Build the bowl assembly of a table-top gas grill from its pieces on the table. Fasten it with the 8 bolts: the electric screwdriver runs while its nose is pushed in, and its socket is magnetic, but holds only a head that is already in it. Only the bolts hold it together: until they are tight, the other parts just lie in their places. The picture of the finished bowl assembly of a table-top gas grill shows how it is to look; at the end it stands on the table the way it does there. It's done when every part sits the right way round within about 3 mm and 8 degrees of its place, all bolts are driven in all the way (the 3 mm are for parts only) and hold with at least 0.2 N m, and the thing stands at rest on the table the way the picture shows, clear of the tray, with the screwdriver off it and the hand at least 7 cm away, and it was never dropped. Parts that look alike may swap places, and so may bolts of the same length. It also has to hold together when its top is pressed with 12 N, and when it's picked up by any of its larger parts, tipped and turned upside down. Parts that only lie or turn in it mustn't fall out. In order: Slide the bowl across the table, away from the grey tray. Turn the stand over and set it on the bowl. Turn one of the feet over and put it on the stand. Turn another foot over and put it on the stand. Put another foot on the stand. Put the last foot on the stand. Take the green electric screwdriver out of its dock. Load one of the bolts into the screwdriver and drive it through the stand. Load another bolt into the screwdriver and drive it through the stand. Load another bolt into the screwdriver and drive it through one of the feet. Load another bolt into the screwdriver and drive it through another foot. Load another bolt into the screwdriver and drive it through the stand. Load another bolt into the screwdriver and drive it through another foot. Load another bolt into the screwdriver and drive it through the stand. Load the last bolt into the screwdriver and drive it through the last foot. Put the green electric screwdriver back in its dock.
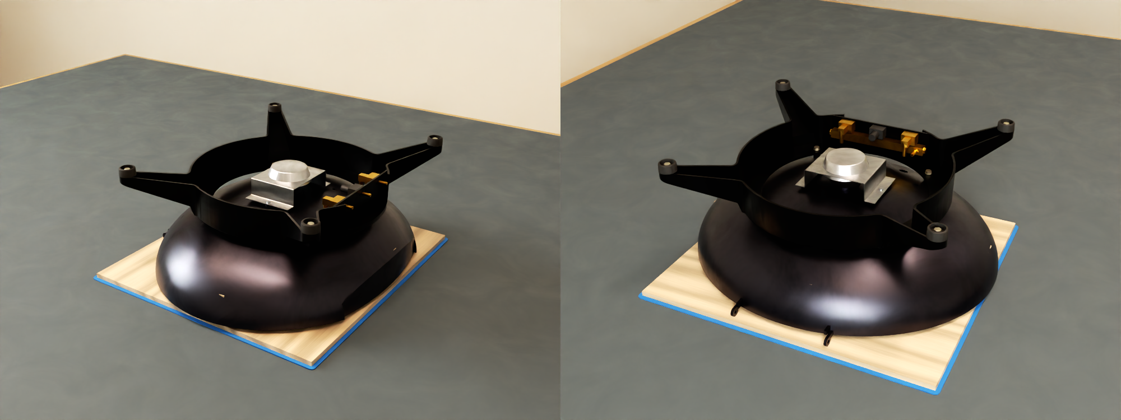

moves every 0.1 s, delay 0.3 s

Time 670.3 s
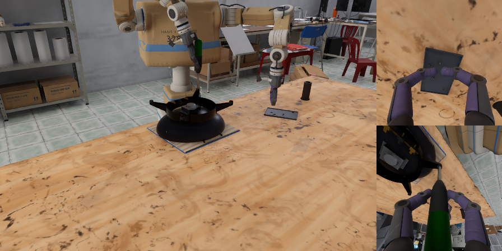C526 R507578560536593494515500599026t500478646i500521646e432489558 L597627559500600500516500599005t500511630i500490630e611533605

hold
hold
hold
hold
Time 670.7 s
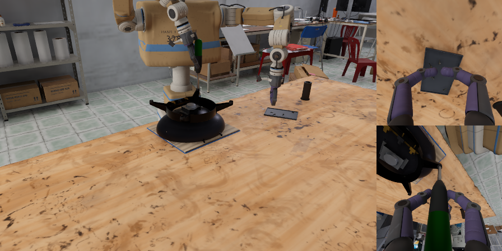C526 R507578560536593494515500599026t500478646i500521646e432489558 L597627559500600500516500599005t500511630i500490630e611533605

hold
hold
hold
hold
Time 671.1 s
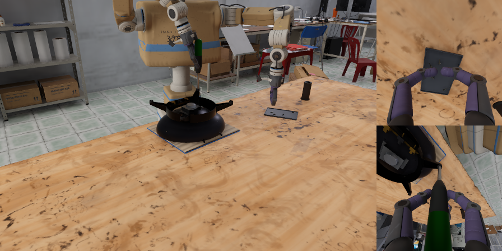C526 R507578560536593494515500599026t500478646i500521646e432489558 L597627559500600500516500599005t500511630i500490630e611533605

hold
hold
hold
hold
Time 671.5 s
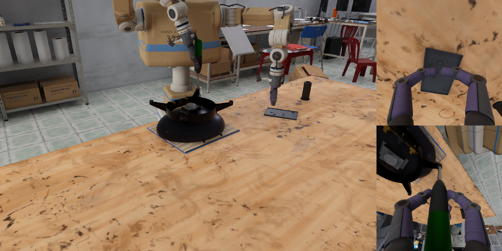C526 R507578560536593494515500599026t500478646i500521646e432489558 L597627559500600500516500599005t500511630i500490630e611533605

hold
hold
hold
hold
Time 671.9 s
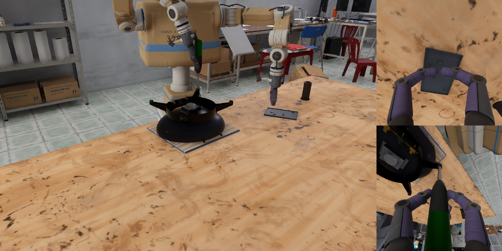C526 R507578560536593494515500599026t500478646i500521646e432489558 L597627559500600500516500599005t500511630i500490630e611533605

hold
hold
hold
hold
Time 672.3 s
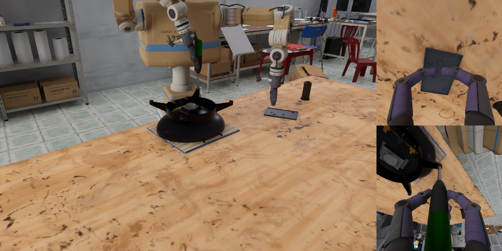C526 R507578560536593494515500599026t500478646i500521646e432489558 L597627559500600500516500599005t500511630i500490630e611533605

hold
hold
hold
hold
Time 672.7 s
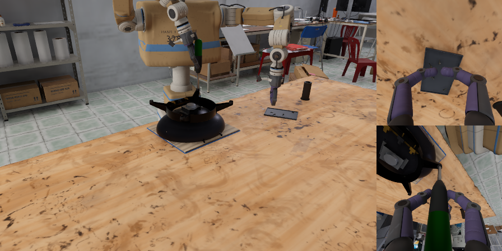C526 R507578560536593494515500599026t500478646i500521646e432489558 L597627559500600500516500599005t500511630i500490630e611533605

hold
hold
hold
hold
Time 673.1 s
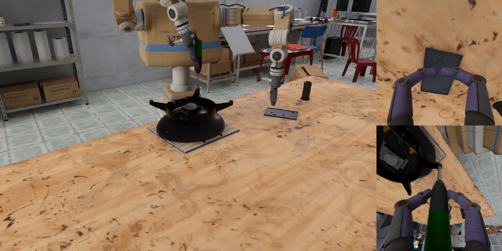C526 R507578560536593494515500599026t500478646i500521646e432489558 L597627559500600500516500599005t500511630i500490630e611533605

hold
hold
hold
hold
